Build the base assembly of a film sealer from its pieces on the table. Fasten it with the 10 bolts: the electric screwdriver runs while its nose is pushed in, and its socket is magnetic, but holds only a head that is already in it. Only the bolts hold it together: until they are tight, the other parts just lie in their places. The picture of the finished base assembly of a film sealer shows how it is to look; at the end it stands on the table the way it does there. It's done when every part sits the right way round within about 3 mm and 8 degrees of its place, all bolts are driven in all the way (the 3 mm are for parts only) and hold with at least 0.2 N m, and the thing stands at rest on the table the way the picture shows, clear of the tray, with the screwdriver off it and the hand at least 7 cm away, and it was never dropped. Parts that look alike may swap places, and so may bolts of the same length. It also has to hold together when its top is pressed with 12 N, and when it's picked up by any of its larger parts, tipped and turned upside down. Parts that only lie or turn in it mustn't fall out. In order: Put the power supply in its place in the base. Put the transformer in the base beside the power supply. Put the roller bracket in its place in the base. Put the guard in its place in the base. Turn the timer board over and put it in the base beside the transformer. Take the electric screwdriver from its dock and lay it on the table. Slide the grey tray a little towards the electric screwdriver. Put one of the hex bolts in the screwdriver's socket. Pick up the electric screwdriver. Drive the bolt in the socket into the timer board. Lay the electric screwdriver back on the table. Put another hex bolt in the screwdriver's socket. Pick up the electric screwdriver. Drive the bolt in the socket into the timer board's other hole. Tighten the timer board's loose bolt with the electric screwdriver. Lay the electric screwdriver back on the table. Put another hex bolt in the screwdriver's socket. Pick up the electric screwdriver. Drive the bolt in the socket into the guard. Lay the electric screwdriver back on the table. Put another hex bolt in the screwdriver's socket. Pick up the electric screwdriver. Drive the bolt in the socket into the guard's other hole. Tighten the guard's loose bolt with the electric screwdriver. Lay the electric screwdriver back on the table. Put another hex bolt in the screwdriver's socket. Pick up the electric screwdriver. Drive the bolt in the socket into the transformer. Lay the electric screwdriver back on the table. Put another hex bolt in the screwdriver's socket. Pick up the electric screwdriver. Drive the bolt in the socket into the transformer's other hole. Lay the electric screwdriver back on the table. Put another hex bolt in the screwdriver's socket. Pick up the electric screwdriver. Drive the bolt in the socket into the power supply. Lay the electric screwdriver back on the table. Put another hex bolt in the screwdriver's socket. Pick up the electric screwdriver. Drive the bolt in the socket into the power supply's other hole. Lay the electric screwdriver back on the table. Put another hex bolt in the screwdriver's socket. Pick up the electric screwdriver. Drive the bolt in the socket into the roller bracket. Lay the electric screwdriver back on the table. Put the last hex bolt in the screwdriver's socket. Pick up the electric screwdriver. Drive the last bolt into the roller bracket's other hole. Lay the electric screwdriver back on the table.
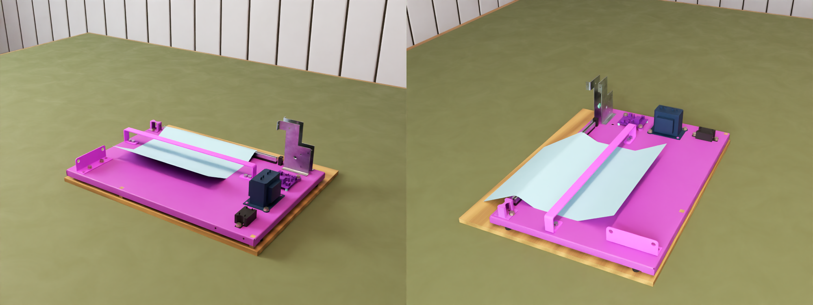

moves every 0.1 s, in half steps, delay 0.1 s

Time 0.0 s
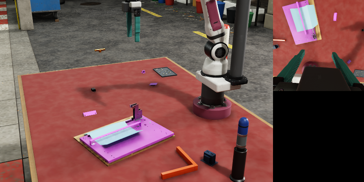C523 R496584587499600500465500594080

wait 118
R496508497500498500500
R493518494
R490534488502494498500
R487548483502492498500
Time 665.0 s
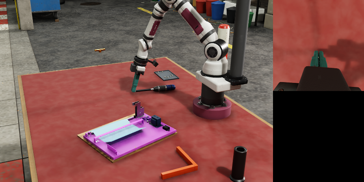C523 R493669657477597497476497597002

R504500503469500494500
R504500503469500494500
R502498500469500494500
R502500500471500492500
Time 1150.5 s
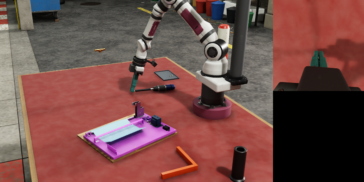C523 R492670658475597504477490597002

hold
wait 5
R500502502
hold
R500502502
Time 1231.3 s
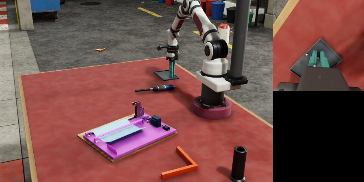C523 R548672717500600500448500414009

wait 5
R500502500498500500497
hold
hold
R500502500500500500497
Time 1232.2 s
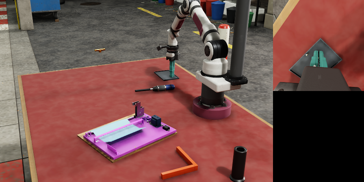C523 R548672717500600499448499414003

hold
hold
R500502500500500500507
hold
hold
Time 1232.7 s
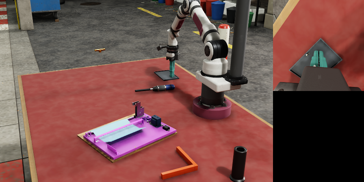C523 R548672717500600500448499415002

hold
hold
hold
hold
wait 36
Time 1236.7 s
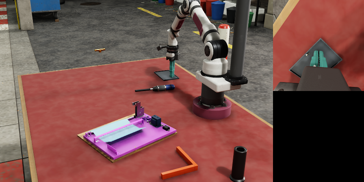C523 R548672717500600500448499415002

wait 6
R500500500500500500492
R498496498
R496490497500496500500
R493482496502488500500
R487476493502480502500
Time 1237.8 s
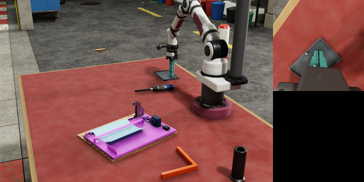C523 R546670716499600501453500412002

R477472491500470502500
R470474488500460502500
R465474483501450504500
R461478480501444504500
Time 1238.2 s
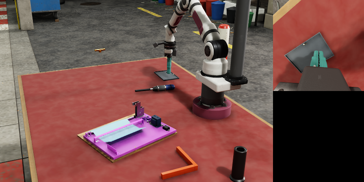C523 R541665714498600501478500402002

R457482479503440505500
R458488477503440505500
R460488475503440505500
R460490475503440505500
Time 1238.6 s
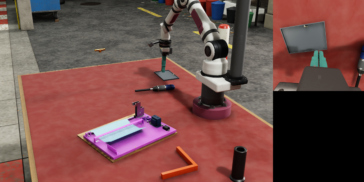C523 R532662709495600502522503402002

R463490474504440503500
R463490472504440503500
R465490472504440503500
R464492474505440503500
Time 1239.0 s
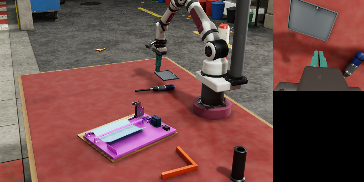C523 R524659703492600503562507422002

R463494472505438503500
R463496470505438503500
R465496470505440503500
R465496470505440503500
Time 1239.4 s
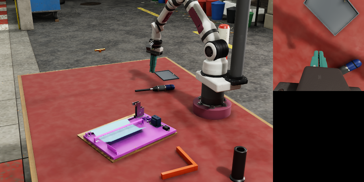C523 R516658697489599503590512457002

R466496468505440503500
R468498467507440504500
R468500467507440504500
R468500465507440504500
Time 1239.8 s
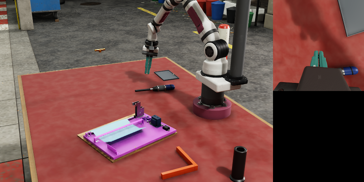C523 R509658690486599503599514501002

R468500465510440502500
R469500463510440502500
R471500463510440502500
R473502464510440502500
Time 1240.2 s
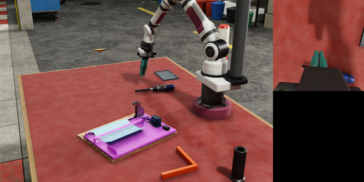C523 R503658682483598504589514544002

R471504461510440502500
R471504461510440502500
R473506462510440502500
R475510462510442502500
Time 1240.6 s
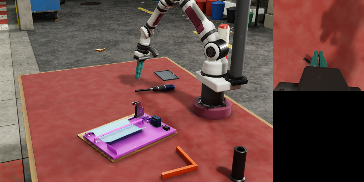C523 R497659674480598504561509579002

R475512462512442502500
R475512462512440502500
R477512463512440502500
R481514461512442502500
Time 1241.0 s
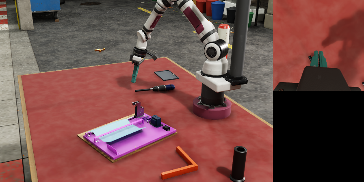C523 R492662666478597504521501598002

R485514464512446502500
R488518469512450502500
R491522474510460502500
R496524481506470501500
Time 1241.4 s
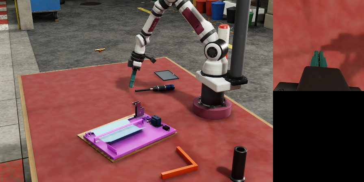C523 R489666659475597504483492598002

R500522488504482499500
R501516494502490500500
R500510498
R500508500
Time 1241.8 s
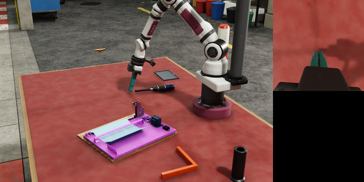C523 R490669658475597503476491597002

hold
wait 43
R502500500
R502500498
R504498499
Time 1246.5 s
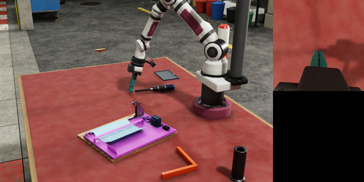C523 R490670658475597503477491597002

R506498499
R506498499
R506500499
R504500501
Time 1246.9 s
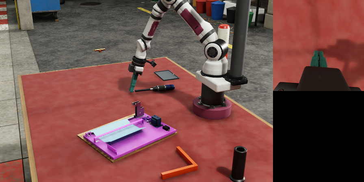C523 R491670657475597503476491597002

hold
hold
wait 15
R504500501
R506500501
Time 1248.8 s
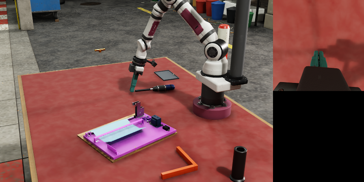C523 R491670657475597503476491597002

R506500501
R504500501
R504500501
R506500501496500497500
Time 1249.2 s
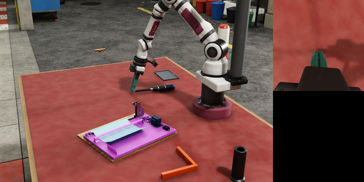C523 R492670658475597503476491597002

R505500503487500495500
R504500503475500493500
R504500501469500494500
R504500501469500494500
